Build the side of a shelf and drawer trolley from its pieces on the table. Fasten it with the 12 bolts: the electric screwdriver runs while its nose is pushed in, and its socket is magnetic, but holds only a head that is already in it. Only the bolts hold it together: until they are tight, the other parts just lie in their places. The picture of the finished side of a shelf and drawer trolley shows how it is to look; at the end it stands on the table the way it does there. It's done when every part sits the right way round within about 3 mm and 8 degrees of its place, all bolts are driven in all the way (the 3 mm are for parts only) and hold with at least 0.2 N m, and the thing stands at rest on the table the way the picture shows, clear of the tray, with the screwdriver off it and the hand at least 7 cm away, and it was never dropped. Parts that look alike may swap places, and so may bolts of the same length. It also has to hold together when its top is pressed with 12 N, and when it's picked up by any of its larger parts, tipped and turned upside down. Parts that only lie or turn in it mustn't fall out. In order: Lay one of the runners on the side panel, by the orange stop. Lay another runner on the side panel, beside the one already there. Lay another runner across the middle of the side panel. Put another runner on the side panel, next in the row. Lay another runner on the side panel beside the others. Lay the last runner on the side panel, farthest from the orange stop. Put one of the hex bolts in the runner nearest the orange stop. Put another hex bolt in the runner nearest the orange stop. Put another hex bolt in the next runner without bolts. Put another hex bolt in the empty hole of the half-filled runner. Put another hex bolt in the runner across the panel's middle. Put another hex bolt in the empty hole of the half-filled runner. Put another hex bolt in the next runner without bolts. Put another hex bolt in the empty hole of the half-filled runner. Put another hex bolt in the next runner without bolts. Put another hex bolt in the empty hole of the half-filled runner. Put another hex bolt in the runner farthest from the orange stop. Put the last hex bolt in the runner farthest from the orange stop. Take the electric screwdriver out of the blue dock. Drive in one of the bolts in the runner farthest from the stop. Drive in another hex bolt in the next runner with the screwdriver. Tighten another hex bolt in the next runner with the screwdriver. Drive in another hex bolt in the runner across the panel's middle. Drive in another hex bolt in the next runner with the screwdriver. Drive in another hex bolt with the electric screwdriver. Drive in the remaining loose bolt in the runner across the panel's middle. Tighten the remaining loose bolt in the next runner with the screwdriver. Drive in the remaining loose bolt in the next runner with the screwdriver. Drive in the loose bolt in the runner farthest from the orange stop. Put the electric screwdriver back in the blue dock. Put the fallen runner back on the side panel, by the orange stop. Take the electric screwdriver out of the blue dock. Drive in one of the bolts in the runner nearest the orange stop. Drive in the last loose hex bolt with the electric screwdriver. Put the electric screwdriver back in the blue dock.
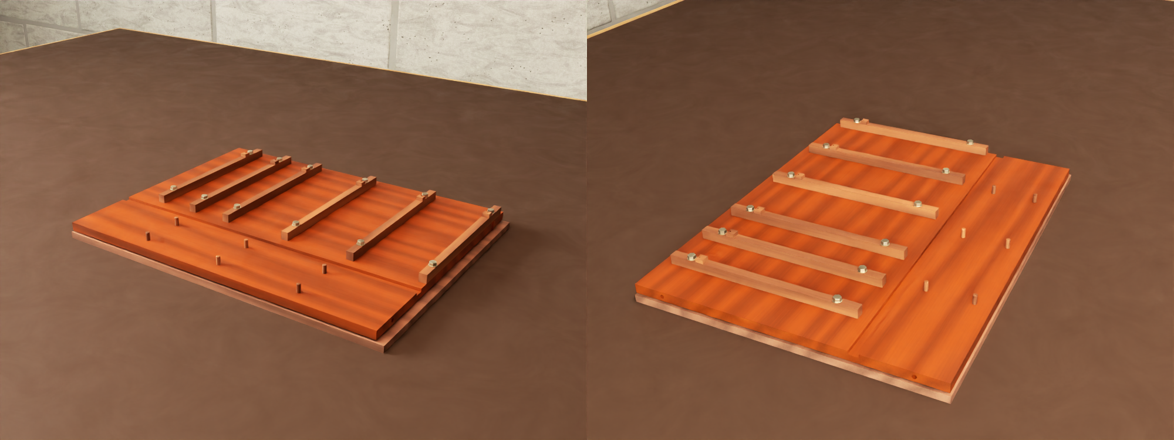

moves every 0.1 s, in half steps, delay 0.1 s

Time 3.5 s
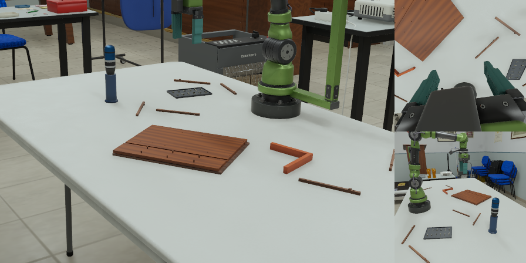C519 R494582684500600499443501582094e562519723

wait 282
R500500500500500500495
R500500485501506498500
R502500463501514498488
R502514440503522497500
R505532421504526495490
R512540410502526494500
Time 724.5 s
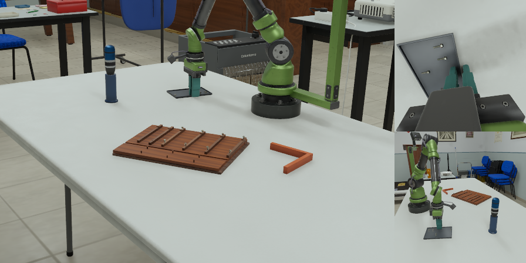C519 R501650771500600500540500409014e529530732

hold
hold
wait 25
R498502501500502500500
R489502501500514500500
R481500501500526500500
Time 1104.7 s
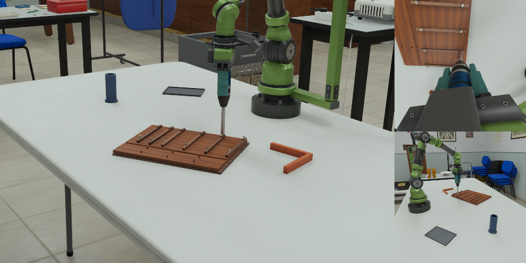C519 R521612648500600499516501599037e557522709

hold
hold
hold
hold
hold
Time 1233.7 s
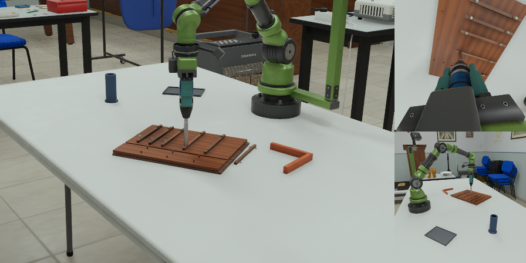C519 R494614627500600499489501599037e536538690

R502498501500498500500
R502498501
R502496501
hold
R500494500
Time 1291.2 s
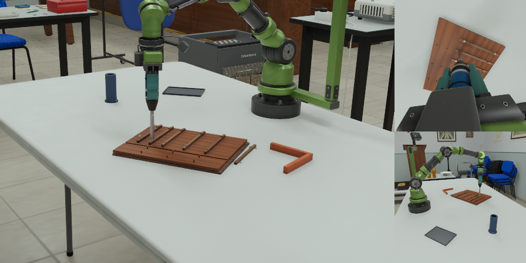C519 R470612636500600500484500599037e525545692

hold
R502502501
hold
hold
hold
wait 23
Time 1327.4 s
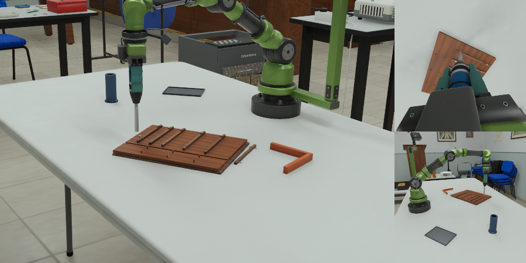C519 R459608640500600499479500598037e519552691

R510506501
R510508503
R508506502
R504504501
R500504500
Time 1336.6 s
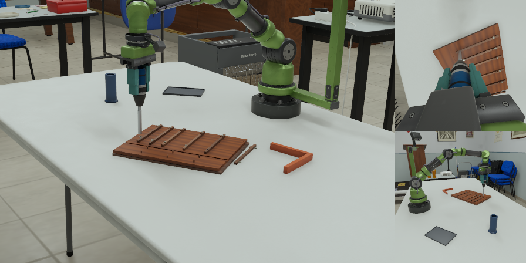C519 R461611641500600500557500582037e522549689

hold
R502502499
hold
R502500501
R499500502
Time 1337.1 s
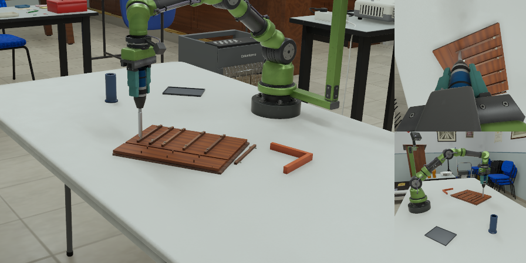C519 R462612641500600500557500582037e522549689

hold
hold
R498498499500498500500
R500496500500468500500
R502496499500424500500
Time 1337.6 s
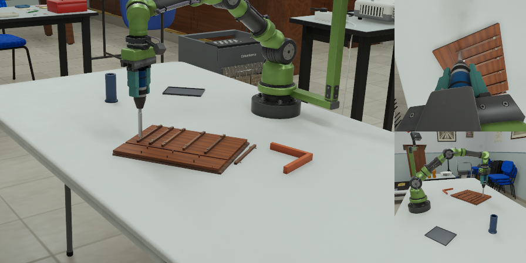C519 R461612641500600500554500584037e522549690

R500498500500398500500
R500500500500394500500
R500500500500424500500
R500500500500468500500
hold
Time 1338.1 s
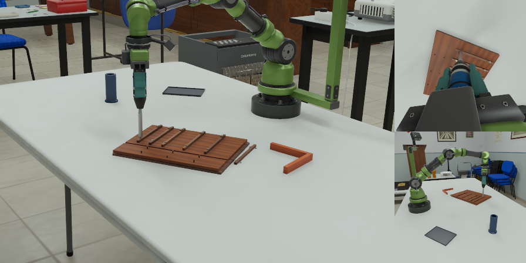C519 R462612640500600499479501598037e521549692

hold
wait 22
R500502500
R500506500
R500508500
R500510500
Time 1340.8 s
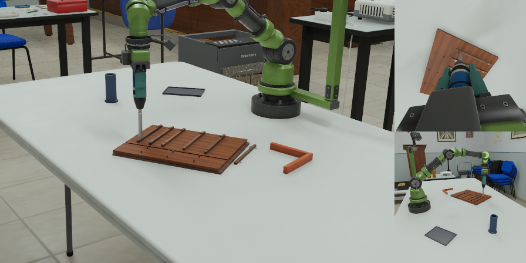C519 R462613640500600499479501598037e521549692

R500510500
hold
hold
R502510501
hold
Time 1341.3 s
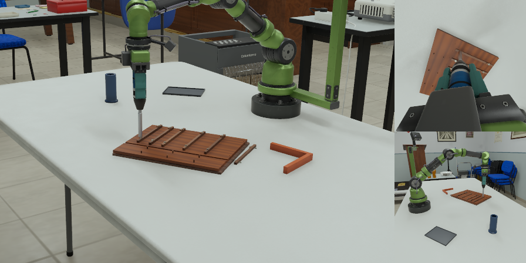C519 R462613640500600499479501598037e521549692

hold
hold
hold
hold
hold
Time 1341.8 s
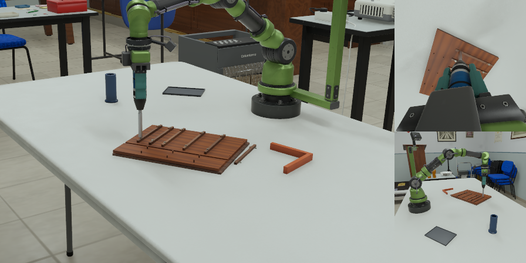C519 R462613640500600499479501598037e521549692

hold
R500508500
hold
R500506500
R501500498
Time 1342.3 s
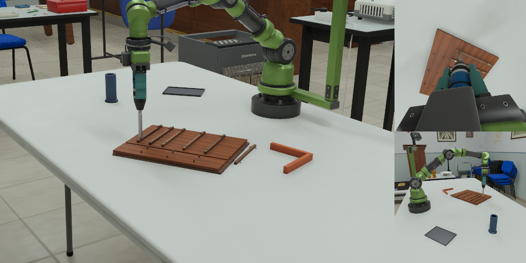C519 R462613640500600499479501598037e521549692

R501496498
hold
hold
hold
hold
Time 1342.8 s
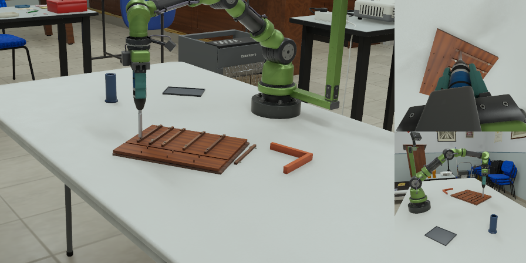C519 R462613640500600500479500598037e521549691

hold
hold
hold
hold
hold
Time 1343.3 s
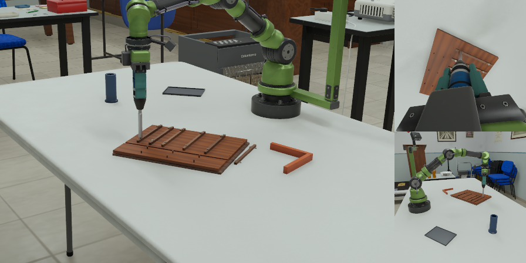C519 R462613640500600500479500598037e521549691

hold
hold
hold
hold
hold
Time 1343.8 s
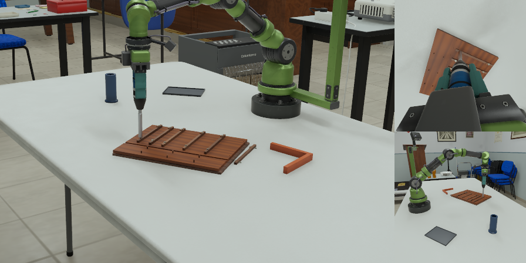C519 R462613640500600500479500598037e521549691

hold
hold
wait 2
R500504500
R500508500
R501510498
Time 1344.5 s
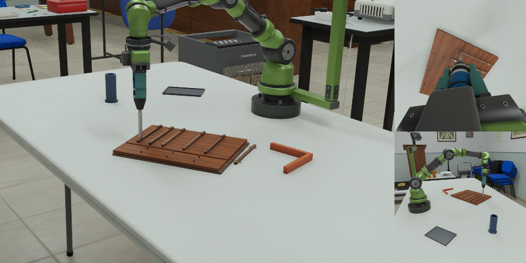C519 R462613640500600499479500598037e521549691

hold
hold
R500508500
hold
hold
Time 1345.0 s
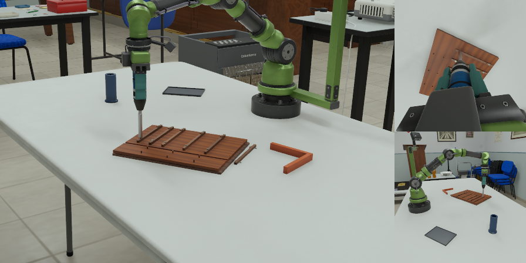C519 R462614640500600500479500598037e521549691

hold
R500508500
hold
hold
R500508500
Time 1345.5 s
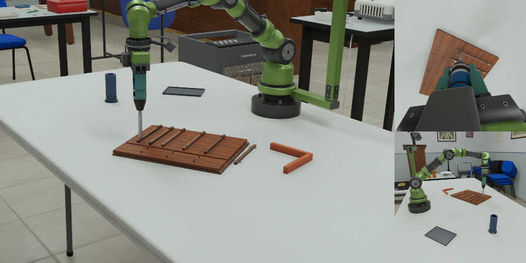C519 R462614640500600499479500598037e521549691

hold
hold
hold
hold
hold
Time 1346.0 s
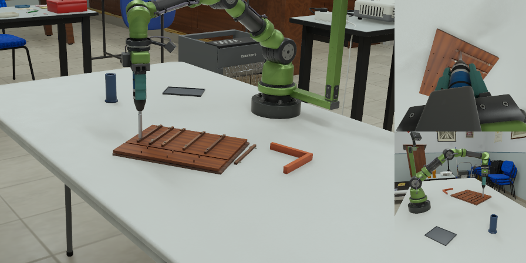C519 R462614640500600499479501598037e521549691

hold
R502508501
hold
hold
hold
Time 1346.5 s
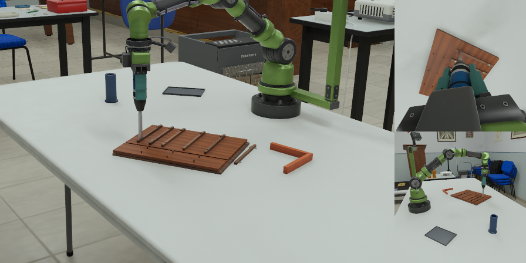C519 R462614640499600499479501598037e521549692

R500508500
hold
hold
hold
R500508500
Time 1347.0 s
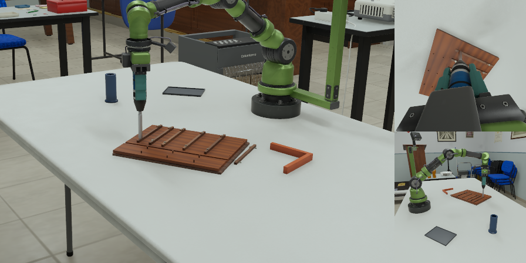C519 R462614640500600499479501598037e521549692

hold
hold
R501508498
hold
R500508500
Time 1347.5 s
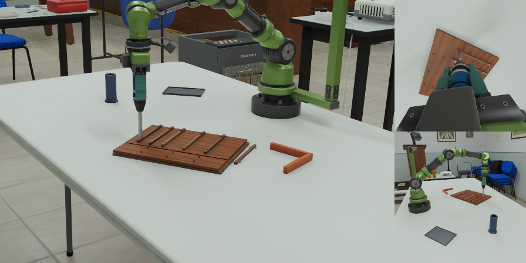C519 R462614640500600500479500598037e521549691

hold
R502508501
hold
hold
hold
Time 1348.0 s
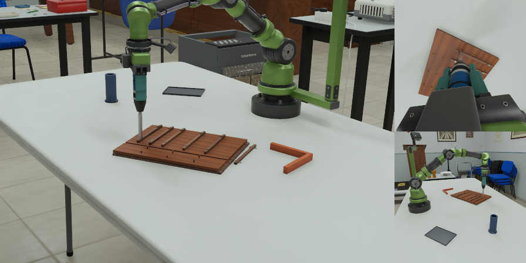C519 R462614640499600499478500598037e521549692

hold
hold
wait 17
R500506500501496498500
R500504500501490498500
R500504500499490498500
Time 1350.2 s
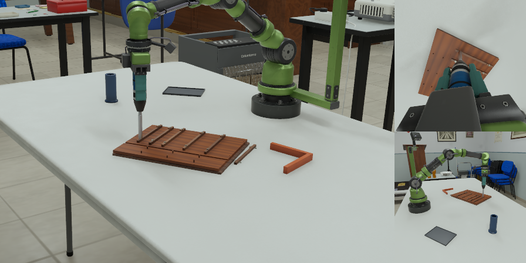C519 R462614640500600500477500597037e521549691

R502500501
R502498501
R502498501500500500500
hold
R500496500
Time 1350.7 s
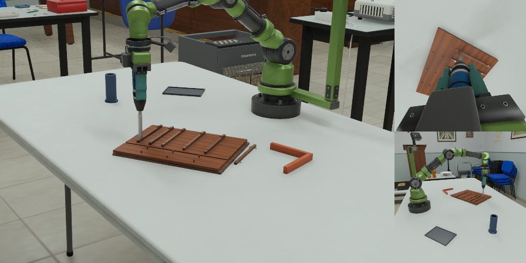C519 R462614640500600499474501596037e520549692

R500494500
R500492500
hold
hold
hold
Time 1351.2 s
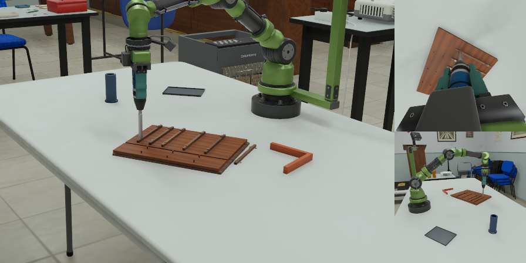C519 R462613640500600499474501596037e520549692

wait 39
R500496500
R500486500500506500500
R497474503500510500500
R491456516500508500500
R484446537
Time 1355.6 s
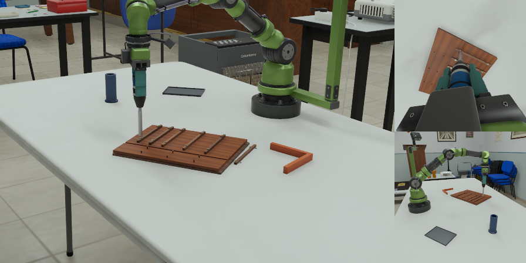C519 R461610641500600499478501598037e521549692

R470454564501500502500e494480538
R458472586501498504500
R453482595501498502500
R455482597501498502500
R456484598
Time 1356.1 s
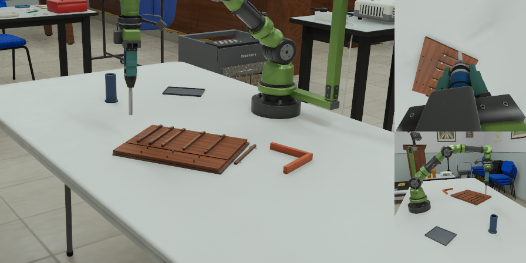C519 R452601658498600500478500597037e519544701

R456486598501500502500
R458488600503500503500
R461488603503498505500
R467488603
R474490601501498502500
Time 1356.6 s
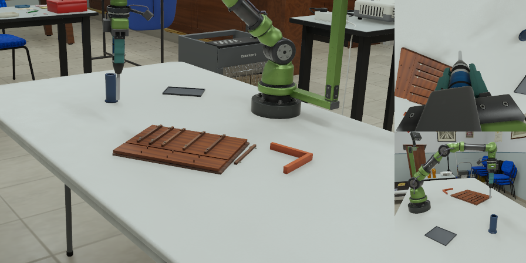C519 R441598686495600501476498597037e517542713

R476488601501498502500
R476486603501500502500
R478484604501500502500
R480484602501498502500
R484484603503498505500
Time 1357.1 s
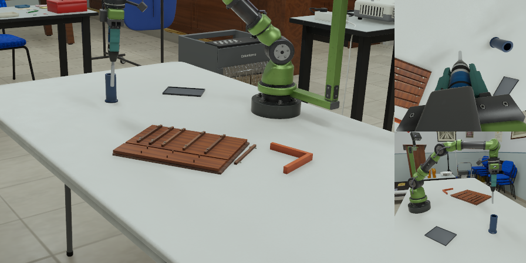C519 R434595714493600502475497597037e516541724

R487486606
R490486605501500502500
R489488599501500502500
R488488582501498502500
R487488563
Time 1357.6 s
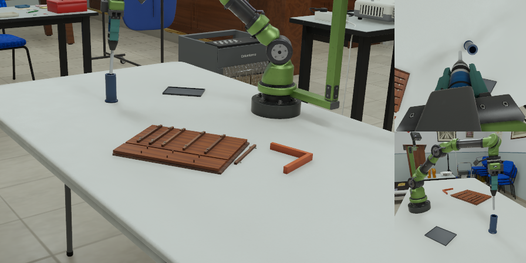C519 R430591744490599503474495597037e512545736

R493492533
R497496510
hold
hold
hold
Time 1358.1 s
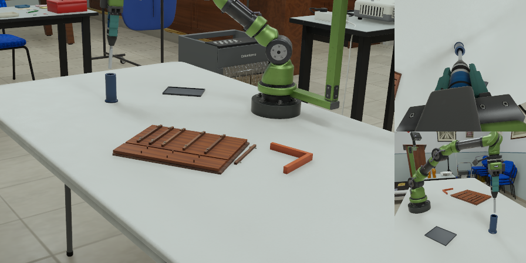C519 R428590751489599503474494596037e510548738

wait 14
R499504502
R497520503499500498500
R495532503498500493500
R493540502498500493500
R491544504500500494500
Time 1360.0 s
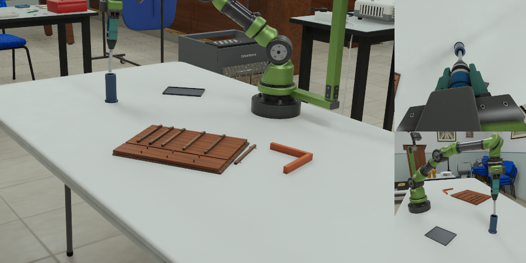C519 R428594751492600502474496596037e509550738

R493546504499500496500
R496546501499500496500
R496544501497500495500
R496544499497500495500
R499544502499500496500
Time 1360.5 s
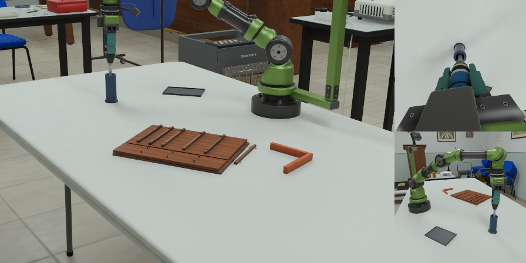C519 R426608752497600500473499596037e504558740

R501546502499500496500
R499538502
R498528501
hold
R499504502
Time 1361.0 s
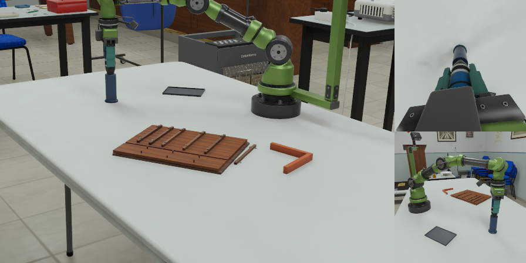C519 R426618752500600500474500596037e503560740

R499498502500500500500
hold
hold
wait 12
R499502502502500501519
hold
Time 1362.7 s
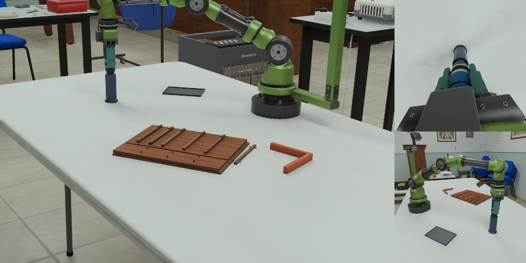C519 R426618752500600499474501596037e503560740

hold
hold
hold
R501500498
hold
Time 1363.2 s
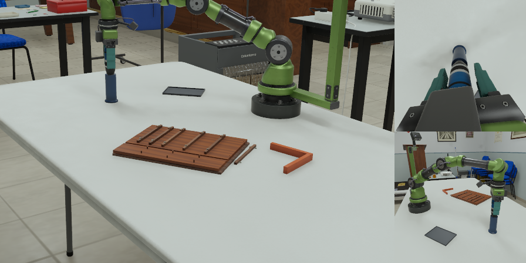C519 R425618752500600500474500596056e503560740

hold
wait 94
R500492500
R499480498
R499460498501500502500
R500440500502500507500
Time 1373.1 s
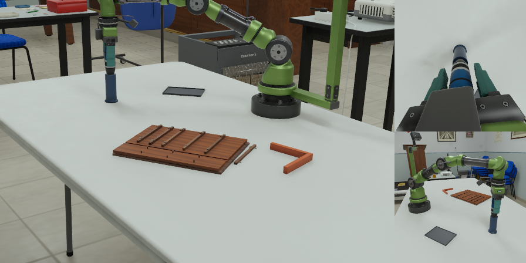C519 R425615752500600500474500596056e503560740

R501422498503500511500
R499414496505500514500
R509430482503498511500
R521460460501496504503
R531490434500494500500e540448482
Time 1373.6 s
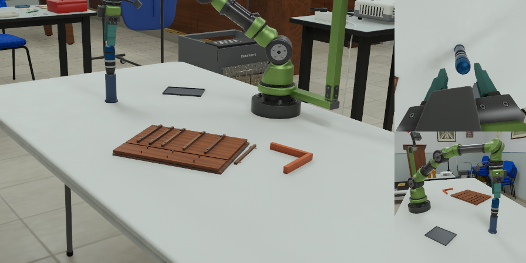C519 R427596749490599503473495596056e508551738

R537508413501490498500
R537516404499488498500
R532518405499488498497
R532518407499488498500
R536516408501488498493
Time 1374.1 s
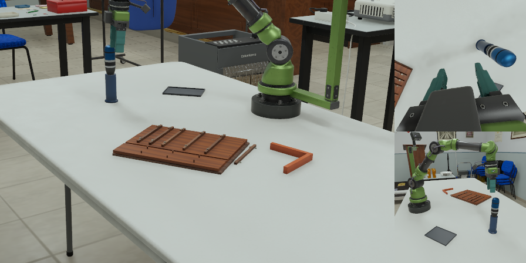C519 R437599723491600501462495593053e520537729

R540516407501488498500
R542516408499488498500
R546514409499488498500
R550512410501488498500
R552514410501488498500
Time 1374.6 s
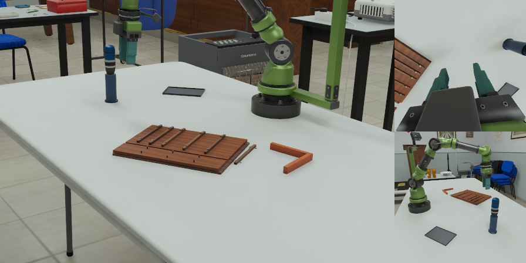C519 R448603700493600501453496588052e525533723

R551518414498488499503
R552524417499488498500
R556526416499488498496
R562524418501488498500
R564520420501486498500
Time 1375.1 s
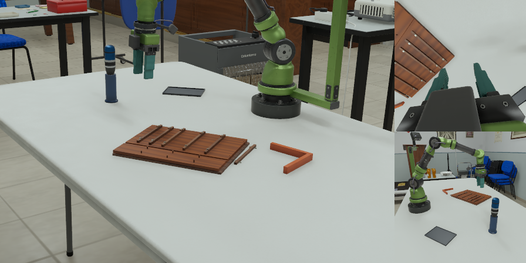C519 R465610675494600500443497582055e532530714

R567520423499486498500
R572520426499486498492
R574520427501486498500
R575522429501486498500
R578524434501486498496e509500482
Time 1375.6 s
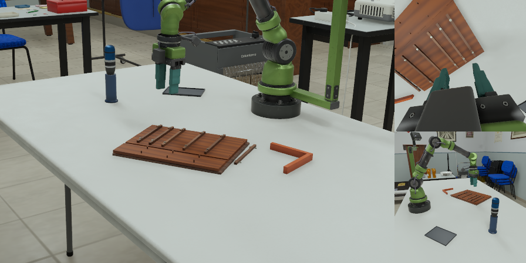C519 R482615656496600500433497574047e535529709

R581526439499486498500
R584526442499484498500
R586522445501484498500
R587522449501484498500
R586522453501484498500
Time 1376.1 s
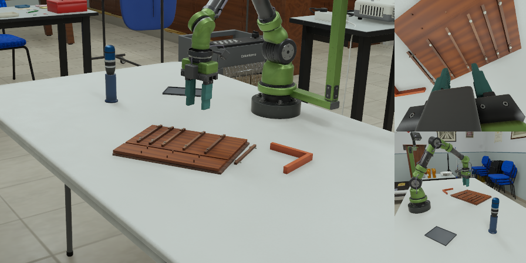C519 R507622639498600499422498563046e540530702

R588524460501482496500
R593526465501482496500
R595528472501482498500
R591528477501480498500
R570532486501482498500
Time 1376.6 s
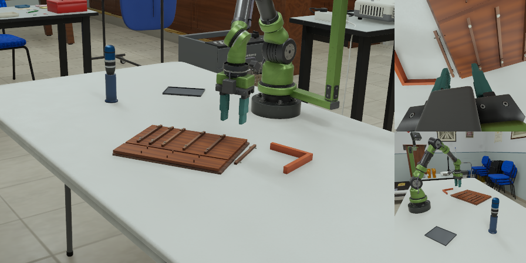C519 R530628631499600500413499550046e543530697

R541536495499488498500
R519528499499494498500
R506512500
R502502501
hold
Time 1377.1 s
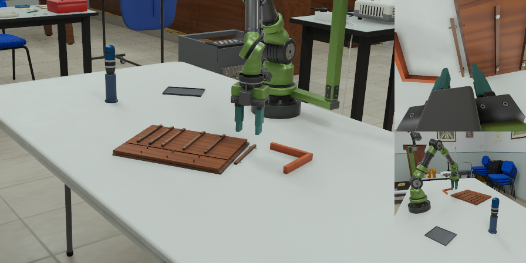C519 R538635629501600500410501543046e544532693

hold
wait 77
R500510500500500500485
R502530501
R504544499500500500472
R502548499
